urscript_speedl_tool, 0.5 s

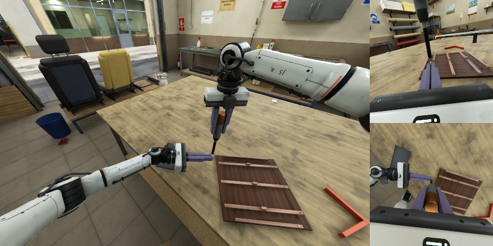R 129 321 360, -1 100 0, 100 1 6, 30. L 119 497 358, 99 11 5, 5 0 -100, 2. Base. Camera 1340, 0 62 78, 100 0 0

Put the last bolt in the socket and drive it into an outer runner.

speedl(in_tool([0.000, 0.000, 0.000, 0.00, 0.00, 0.00]), a=5) # right
rq_move(254) # right
speedl(in_tool([0.008, 0.002, -0.004, 0.00, 0.00, 0.00]), a=5) # left
rq_move(255) # left
set_base([0.000, 0.000, 0.000])
